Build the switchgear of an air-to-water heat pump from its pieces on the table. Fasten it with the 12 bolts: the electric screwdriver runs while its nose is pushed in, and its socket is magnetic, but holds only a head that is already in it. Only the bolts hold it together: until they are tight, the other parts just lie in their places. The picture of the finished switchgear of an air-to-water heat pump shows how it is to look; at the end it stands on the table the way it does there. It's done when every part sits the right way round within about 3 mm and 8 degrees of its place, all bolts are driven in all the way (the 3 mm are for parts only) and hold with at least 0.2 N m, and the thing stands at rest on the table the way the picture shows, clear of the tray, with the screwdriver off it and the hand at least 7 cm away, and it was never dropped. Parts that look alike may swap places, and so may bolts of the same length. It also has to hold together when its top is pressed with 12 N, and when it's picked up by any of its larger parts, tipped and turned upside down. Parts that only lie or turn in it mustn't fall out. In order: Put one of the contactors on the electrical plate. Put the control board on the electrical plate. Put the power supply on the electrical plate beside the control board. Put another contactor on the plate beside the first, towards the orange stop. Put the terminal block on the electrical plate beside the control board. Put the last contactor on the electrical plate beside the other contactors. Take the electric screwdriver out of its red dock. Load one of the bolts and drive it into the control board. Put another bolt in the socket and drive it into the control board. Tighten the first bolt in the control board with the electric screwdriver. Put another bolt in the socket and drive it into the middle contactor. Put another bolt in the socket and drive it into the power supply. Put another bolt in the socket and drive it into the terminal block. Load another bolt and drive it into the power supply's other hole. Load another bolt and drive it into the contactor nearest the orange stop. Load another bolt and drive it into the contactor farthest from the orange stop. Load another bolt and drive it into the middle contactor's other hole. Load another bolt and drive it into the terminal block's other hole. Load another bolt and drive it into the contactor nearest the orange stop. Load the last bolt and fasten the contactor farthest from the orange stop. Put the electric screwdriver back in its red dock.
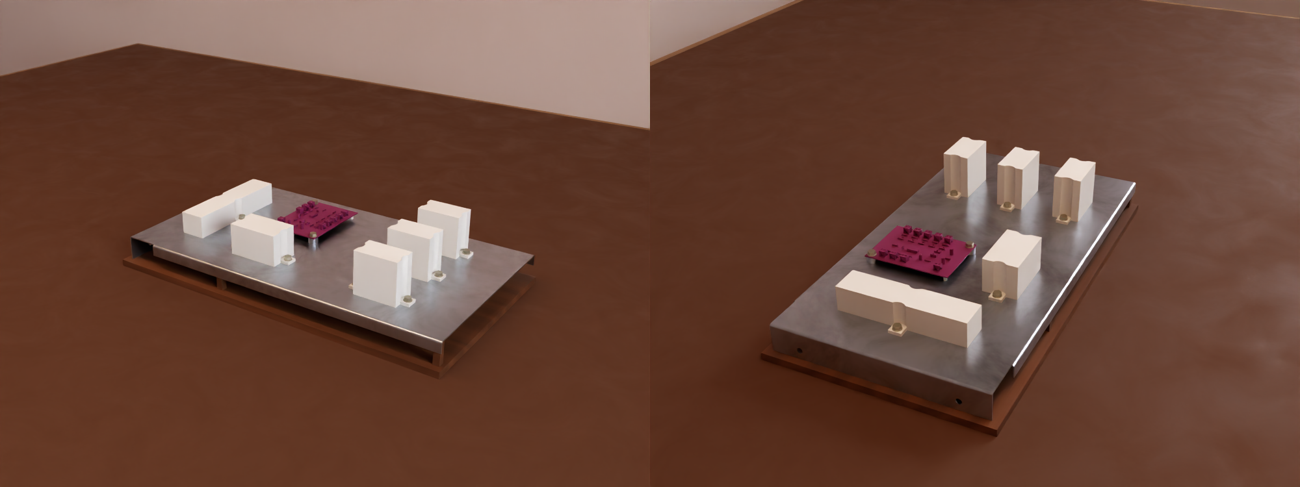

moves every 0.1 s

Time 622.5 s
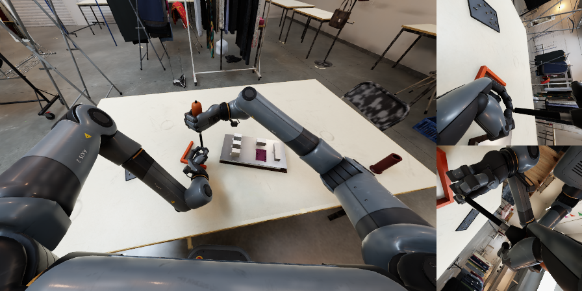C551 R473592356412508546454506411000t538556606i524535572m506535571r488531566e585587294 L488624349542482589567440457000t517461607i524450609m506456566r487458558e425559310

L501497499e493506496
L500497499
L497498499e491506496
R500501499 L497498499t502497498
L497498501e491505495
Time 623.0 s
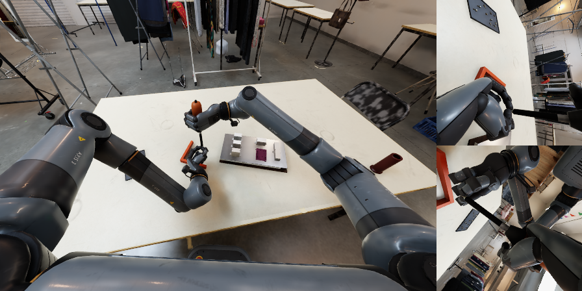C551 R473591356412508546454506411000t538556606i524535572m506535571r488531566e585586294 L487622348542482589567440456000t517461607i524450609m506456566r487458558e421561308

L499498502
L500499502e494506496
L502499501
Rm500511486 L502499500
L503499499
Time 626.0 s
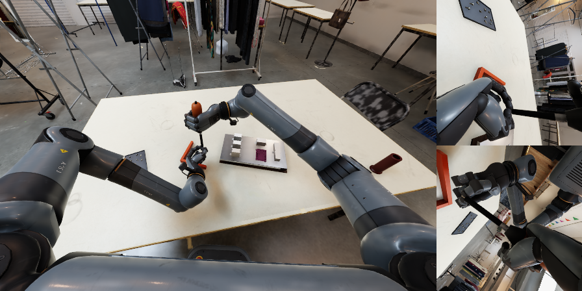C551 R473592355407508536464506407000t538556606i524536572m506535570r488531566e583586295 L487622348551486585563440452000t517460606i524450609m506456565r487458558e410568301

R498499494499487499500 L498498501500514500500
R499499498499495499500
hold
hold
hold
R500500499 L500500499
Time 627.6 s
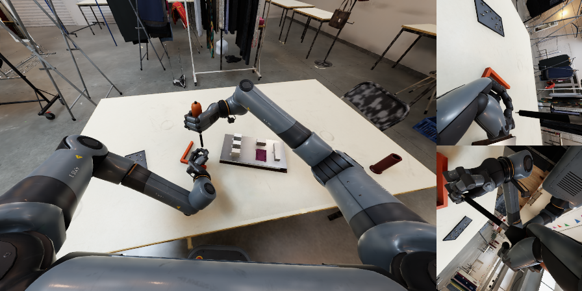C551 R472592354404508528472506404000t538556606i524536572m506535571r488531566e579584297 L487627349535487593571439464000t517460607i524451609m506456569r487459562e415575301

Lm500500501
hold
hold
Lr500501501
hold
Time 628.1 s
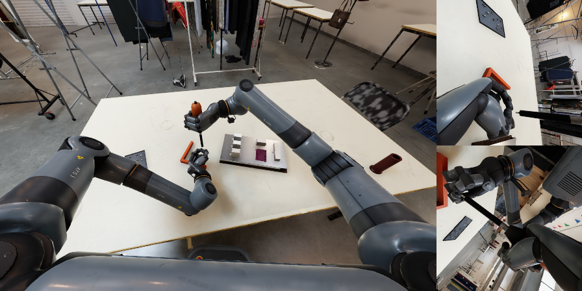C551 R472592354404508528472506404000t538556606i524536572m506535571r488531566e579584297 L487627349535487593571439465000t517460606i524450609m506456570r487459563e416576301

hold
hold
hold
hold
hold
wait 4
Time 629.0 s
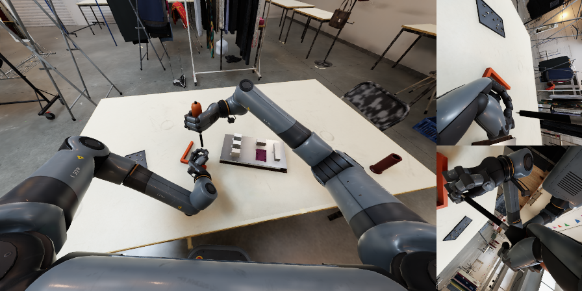C551 R472592354404508528472506404000t538556606i524536572m506535571r488531566e579584297 L487627349535487593571439465000t517460606i524450609m506456570r487460563e416576301

hold
hold
hold
hold
hold
hold
hold
hold
Ri501510485
Rr499512487
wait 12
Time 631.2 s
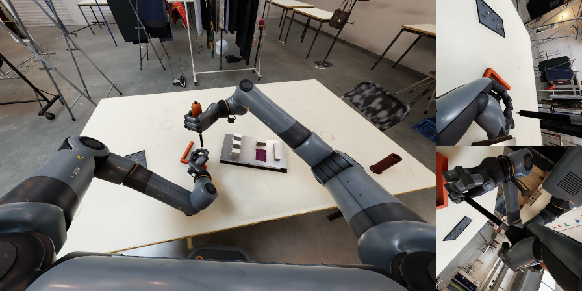C551 R472592354404508528472506404000t538556606i524536572m506535571r488531566e579584297 L487627349535487593571439465000t517460606i524450609m506456570r487460563e416576301

hold
hold
hold
hold
hold
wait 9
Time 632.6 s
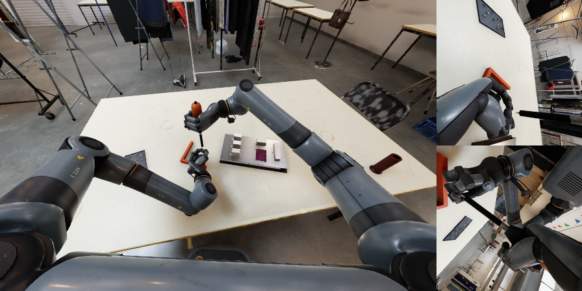C551 R472592354404508528472506404000t538556606i524536572m506535571r488531566e579584297 L487627349535487593571439465000t517460606i524450609m506456570r487460563e416576301

hold
hold
hold
hold
hold
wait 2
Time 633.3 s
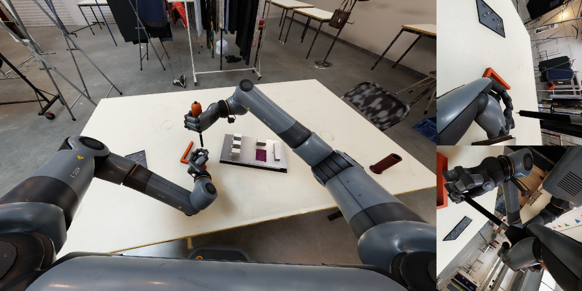C551 R472592354404508528472506404000t538556606i524536572m506535571r488531566e579584297 L487627349535487593571439465000t517460606i524450609m506456570r487460563e416576301

hold
hold
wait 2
R500498500
R500494500 L496497501499498501500t500502501i500498500m500500502r500500501
R502490501500501499500 L490493503497497503500t500506501i501493500m500500503r500500503
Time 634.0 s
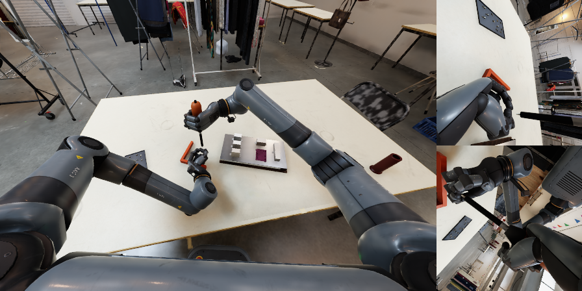C551 R472591354404508528472506404000t538556606i524536572m506535571r488531566e579584298 L486626349533488594572440467000t517460607i524449609m506456571r487460564e415575301

R514491504500506499500 L482487506495495505500t500508501i501490500m500500504r500500503
R528495506500511499500e529500487 L475482509492493508500
R540500507500514500500 L468476512489491510500r500500501
R546503509500517500500e540502474 L463472514487490511500
R546503512500518500500 L460474513486489511500t500501500
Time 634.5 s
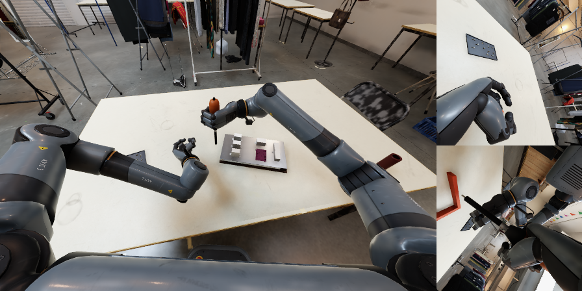C551 R490590359414508551449506414000t538556606i524536572m506535571r488531566e594585289 L469616356519511598585449489004t517467607i525440609m506456575r487460566e405563299

R543503514500518500500e533498474 L458477511484488510500
R543503514500519499500 L456481506482487509500e483471490
R545504512500519499500 L454483501481487509500
R547504511501519500500 L452487495479486508500
R548505510500518500500e525495472 L451493490477486506500
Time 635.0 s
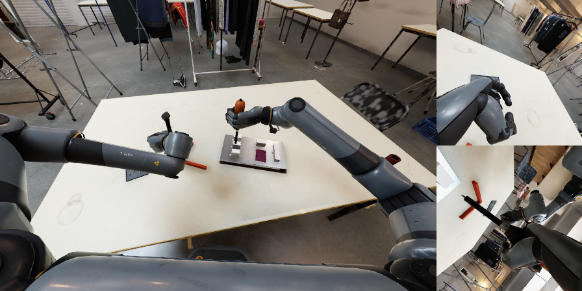C551 R515593366437508577423506437000t538556606i524536571m506535571r488531566e610584274 L444610358492546588590466526004t517468607i525440609m506456575r487460566e395550293

R548503511500519500500 L452498486476487503500
R547504510500519500500e522487474 L454505482474487501500
R546504510500519499500 L460512477474487498500
R546505511500518499500e516484480 L467519472475488495500
R540509510500516500500 L474526470476489493500
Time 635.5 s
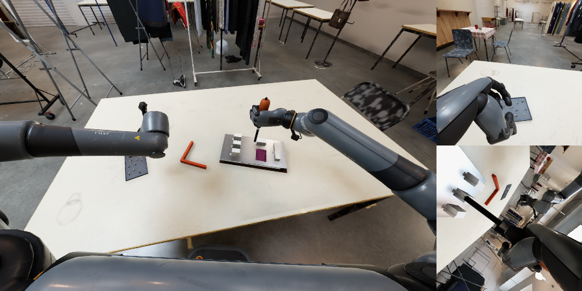C551 R541595372467508594406507466000t538556606i524536571m506535570r488531566e621576261 L422617345479581555580483557004t517468607i525440609m506456575r487460566e388542283

R531515508500513500500e507492488 L481531470477490491500
R517520505500508500500 L487535471480492490500
R506523502 L492537474483493490500
R501519500499501500500 L495537482488495493500
R500514499 L498533490494497496500e503510506
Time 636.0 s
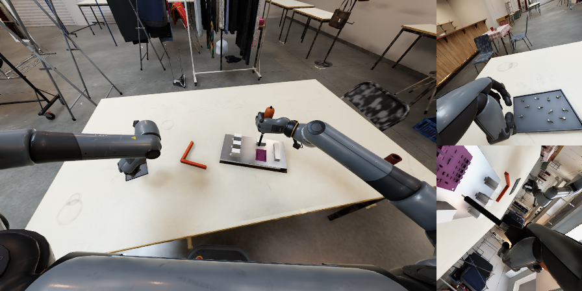C551 R548606373476507597403507476000t538556606i524536571m506535570r488531566e620580257 L417637331488596525570490570004t517468607i525440609m506456575r487460566e386546281

R499510500 L500524496498499498500
R500507500 L501515499
R500504500 L501507500
Re503498502 L500502500500500500500
hold
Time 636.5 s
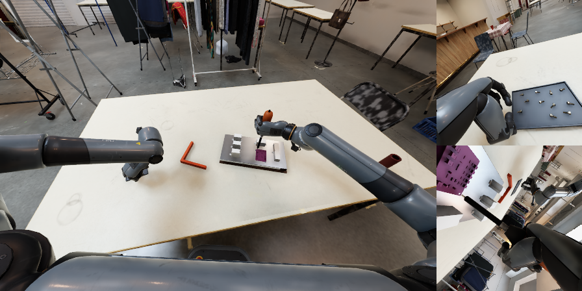C551 R548609374476507597403507476000t538556606i524536571m506535570r488531566e619583257 L417643331489596524570490571004t517468607i525440609m506456575r487460566e387549283

hold
R500498499499500500500
hold
hold
hold
hold
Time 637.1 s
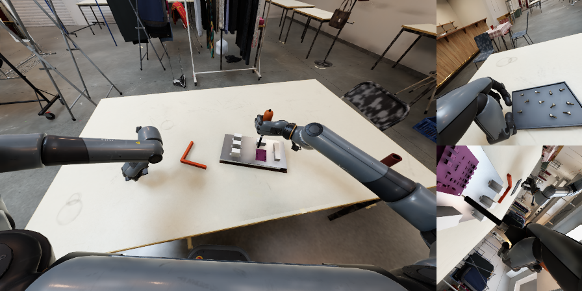C551 R548608373476508597403506476000t538556606i524536571m506535570r488531566e620582257 L417643331489596524570490571004t517468607i525440609m506456575r487460566e387549282

hold
hold
Rr499511486
hold
hold
hold
hold
hold
hold
hold
hold
hold
Rr499512487
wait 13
Ri501510484
hold
hold
hold
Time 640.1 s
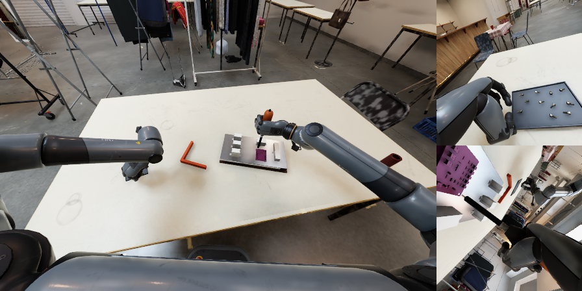C551 R548608373476508597403506476000t538556606i524536571m506535570r488531566e619582257 L417643331489596524570490571004t517468607i525440609m506456575r487460566e387549282

hold
hold
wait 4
R501499498 L499501501500499500500
R504498496500500500500 L497506503500497500500
R508497493 L495510504500496500500
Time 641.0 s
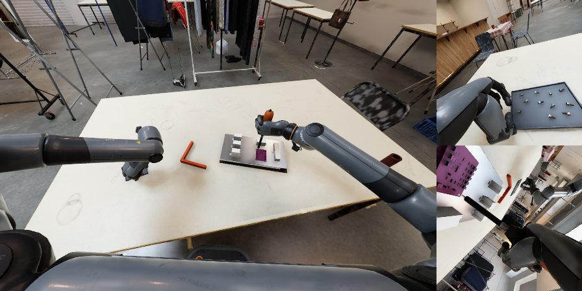C551 R549608373476507597403507476000t538556606i524536571m506535570r488531566e620582256 L416644332488596524568490572004t517468607i525440609m506456575r487460566e387550283

R511498490 L494512504500496500500
R512499488 L495512503500497500500
R512500487 L498509501500498500500
R512500488 L500507500
R512499488e503498486 L500506499
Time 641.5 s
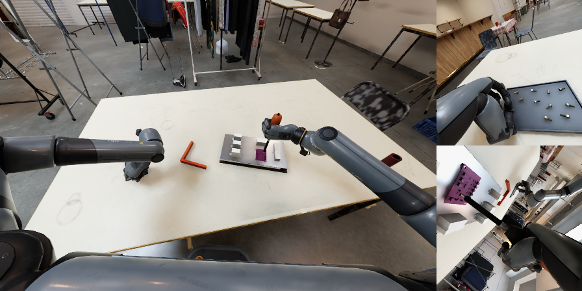C551 R555608367476507597403506476000t538556606i524536571m506535570r488531566e621583248 L414649333487596523565491576004t517468607i525440609m506456575r487460566e389553285

R510500490 L499504499
R506502493
R503504496
R502504499i501510485
R501503500 L500500500t500495500i500505500
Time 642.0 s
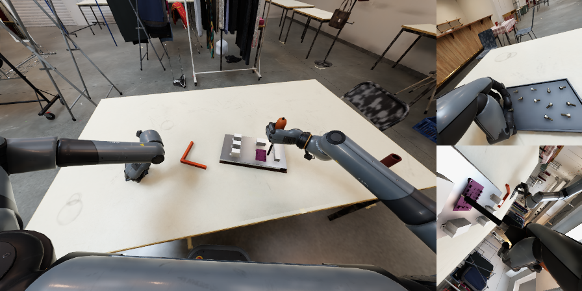C551 R558610364476507597403506476000t538556606i524536571m506535570r488531566e621585243 L414651333487596523565491576004t517468607i525440609m506456575r487460566e389554285

R500502500
Li500505500
R499500500e498506499 Lt500497500i500505500
R498500500 Li500505500e501497501
R497500500 Lt500497500
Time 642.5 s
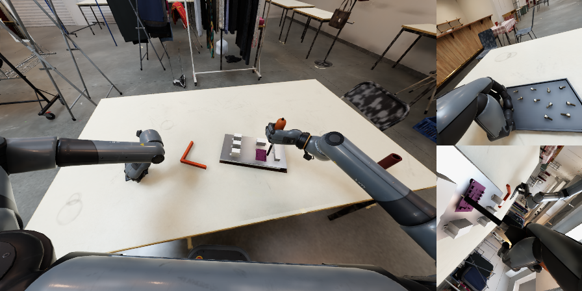C551 R558611364476507597403506476000t538556606i524536571m506535570r488531566e620588243 L414651333487596523565491576000t517462607i524448609m506456575r487460566e389554285

R497500501 Lt500497500
R498501500 L500498499t500496500
R499498500 L501493499t500500499i500502499
R499496500 L501490498t501498498i500504497m500500498r500500498
R500494500 L500488498m500500497r500500497
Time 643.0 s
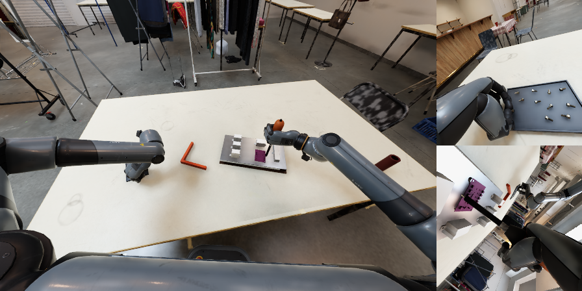C551 R557612364476507597403506476000t538556606i524536571m506535570r488531566e620588243 L415650333487596523565491576000t517461607i524449609m506456574r487460566e388553284

R501493499 L500485499i500504498m500500497r500500497
R499493501 L500485500m500500497r500500497
R495495504 L500488500m500500497r500500497
R492496507 L500492500m500500497r500500497
R491498508e502498512 L500496500m500500497r500500497
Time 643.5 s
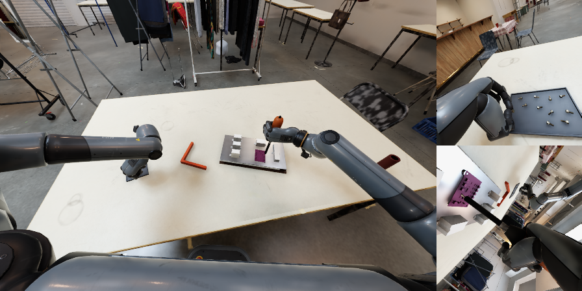C551 R555609366476507597403506476000t538556606i524536571m506535570r488531566e620586246 L415643333487596523565491576000t517461607i524450609m506456569r487460561e387550283

R491499509 Lm500500497r500499498
R491500509 Lm500500497
R490499509e499496513 Lr500499499
R490500509 Lr500499499e501497501
R491500509
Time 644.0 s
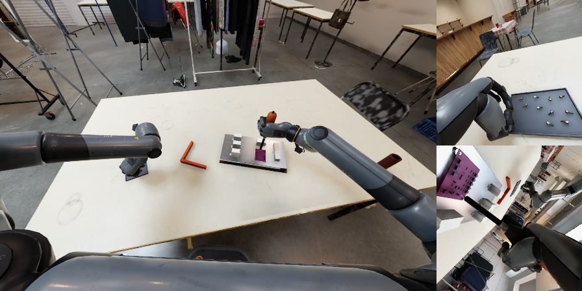C551 R550608371476507597403507476000t538556606i524536571m506535570r488531566e619585253 L415642332487596523565491576000t517461607i524450609m506456565r487458558e387549283

R491499508
R493499505
R497499502
hold
hold
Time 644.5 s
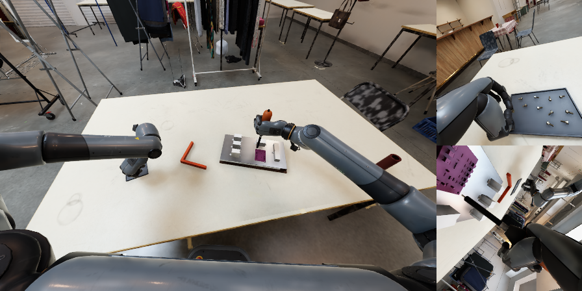C551 R547609374476507597403506476000t538556606i524536571m506535570r488531566e618585256 L415642333487596523565491576000t517461607i524450609m506456565r487458558e387549283

hold
R500499500
hold
hold
hold
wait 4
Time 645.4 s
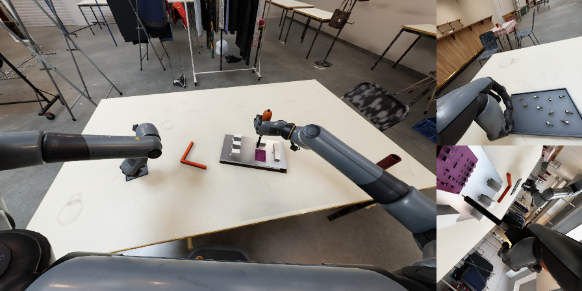C551 R547608374476507597403506476000t538556606i524536571m506535570r488531566e618585256 L415642333487596523565491576000t517461607i524450609m506456565r487458558e387549283

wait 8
Rr499512488
hold
hold
hold
hold
Rr499511487
hold
hold
hold
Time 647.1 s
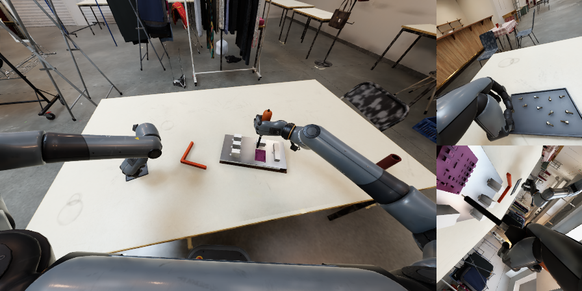C551 R547608374476507597403506476000t538556606i524536571m506535571r488532566e618585256 L415642333487596523565491576000t517461607i524450609m506456565r487458558e387549283

hold
hold
Ri501510484
hold
hold
Rr499511486
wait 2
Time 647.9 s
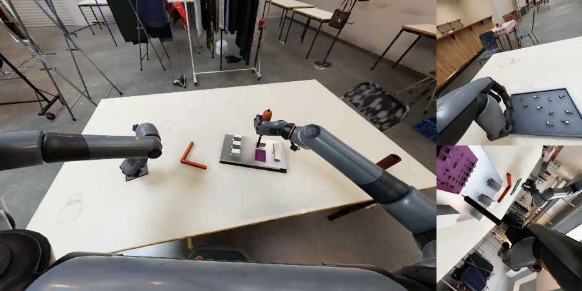C551 R547608374476507597403506476000t538556606i524536571m506535570r488531566e618585256 L415642333487596523565491576000t517461607i524450609m506456565r487458558e387549283

hold
hold
hold
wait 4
R500500500
R500502501
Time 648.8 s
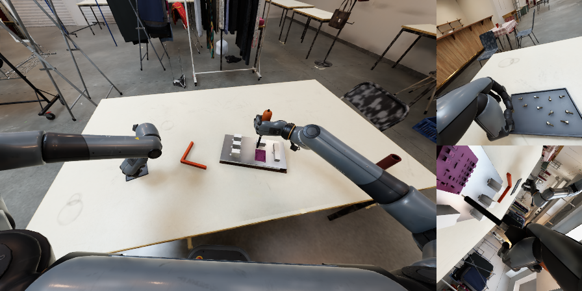C551 R547609374476507597403506476000t538556606i524536571m506535570r488531566e618585256 L415642333487596523565491576000t517461607i524450609m506456565r487458558e387549283

R499503501e501501502
R498503500
R499502500
R500501500
R500502500
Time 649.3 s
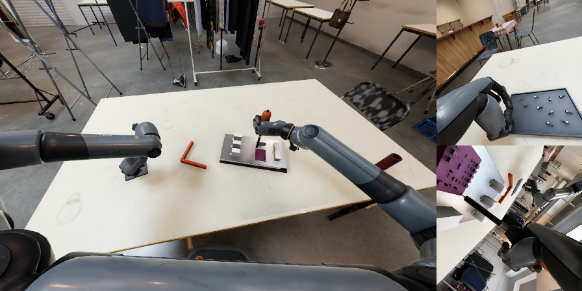C551 R546609374476507597403506476000t538556606i524536571m506535570r488531566e617586257 L415641333487596523565491576000t517461607i524450609m506456565r487458558e387548282

R500502500
hold
hold
R500501499
hold
R501501498
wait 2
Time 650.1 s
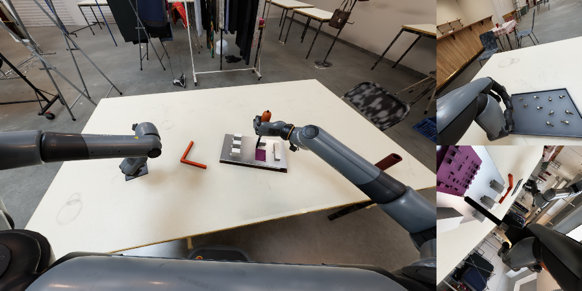C551 R547610374476508597403507476000t538556606i524536571m506535570r488531565e617586257 L415641333487596523565491576000t517461607i524450609m506456565r487458558e387548283

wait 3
R500499499
hold
hold
R500499500
hold
hold
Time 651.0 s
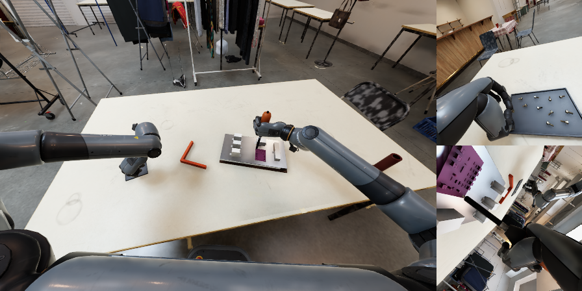C551 R547610374476507597403506476000t538556606i524536571m506535570r488531566e617587256 L415641333487596523565491576000t517461607i524450609m506456565r487458558e387548282

hold
Rm500511487
hold
Rr499512487
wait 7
R501500500
R501501500
R500502500 Lt502497499
hold
hold
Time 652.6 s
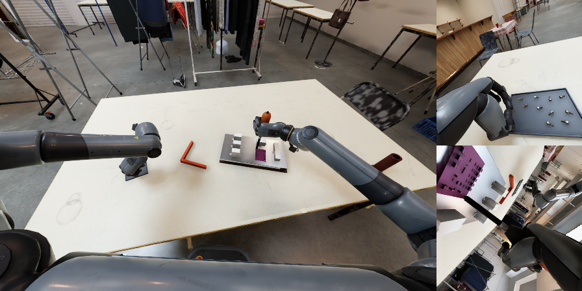C551 R547611374476507597403506476000t538556606i524536571m506535570r488531566e617587256 L415641333487596523565491576000t517461607i524450609m506456565r487458558e387548283

R500500500
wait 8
Rm500511488
hold
hold
hold
hold
hold
R500501500
hold
R501501499
hold
R501501500
R501501501e499501500
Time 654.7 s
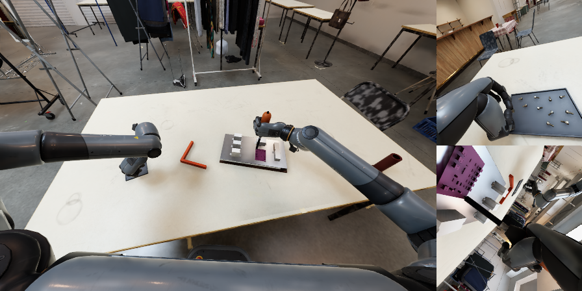C551 R547611374476508597403506476000t538556606i524536571m506535570r488531566e617587256 L415641333487596523565491576000t517461607i524450609m506456565r487458558e387548283

R500501502
hold
R499501501
Re500500500
R499501499
